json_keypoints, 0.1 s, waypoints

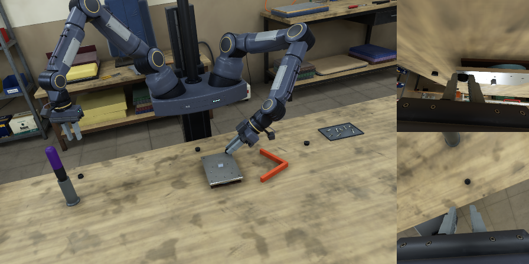R 346 -546 173, 1 1 -100, -34 -94 -1, 26. L 483 16 48, -13 -75 -65, 99 -17 0, 19. Base. Camera 1398 -246 688, -85 14 -50, 23 97 -12
{"right": {"points": [345.4, -547.1, 292.5, 353.7, -525.0, 172.7, 338.4, -567.9, 172.4]}, "left": {"points": [498.2, 105.6, 125.8, 501.9, 12.6, 47.5, 463.1, 19.3, 47.6]}, "base": [0.0, 0.0, 0.000]}

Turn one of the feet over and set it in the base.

{"right": {"points": [345.3, -547.5, 292.4, 353.5, -525.3, 172.5, 338.3, -568.2, 172.2]}, "left": {"points": [497.0, 106.1, 123.1, 491.5, 14.8, 44.8, 471.3, 18.2, 44.9]}, "base": [-0.2, 0.0, 0.000]}
